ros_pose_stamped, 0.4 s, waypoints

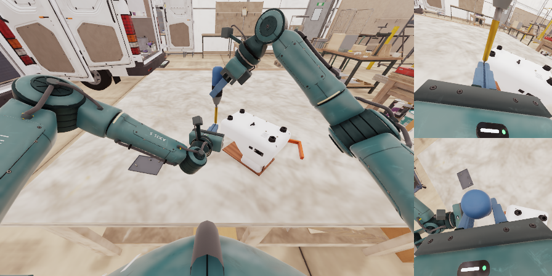R 569 -31 363, 24 56 -79, 92 -39 0, 36. L 558 -30 222, 93 -33 -14, -33 -94 0, 2. Base. Head 0 40. Camera 115 0 540, 77 0 -64, 0 -100 0
right_pose: {position: {x: 0.5694, y: -0.0306, z: 0.3634}, orientation: {x: -0.790, y: -0.521, z: -0.270, w: 0.178}}
right_gripper: {position: 0.0357}
left_pose: {position: {x: 0.5582, y: -0.0301, z: 0.2218}, orientation: {x: 0.744, y: -0.129, z: 0.646, w: 0.111}}
left_gripper: {position: 0.0018}
base: {forward: 0.0000, left: 0.0000, turn_left: 0.000}
head: {pan: 0.001, tilt: 0.698}

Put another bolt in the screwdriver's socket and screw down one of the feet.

right_pose: {position: {x: 0.5696, y: -0.0294, z: 0.3629}, orientation: {x: -0.789, y: -0.521, z: -0.271, w: 0.179}}
right_gripper: {position: 0.0262}
left_pose: {position: {x: 0.5582, y: -0.0281, z: 0.2218}, orientation: {x: 0.744, y: -0.130, z: 0.645, w: 0.113}}
left_gripper: {position: 0.0000}
base: {forward: 0.0000, left: 0.0003, turn_left: 0.000}
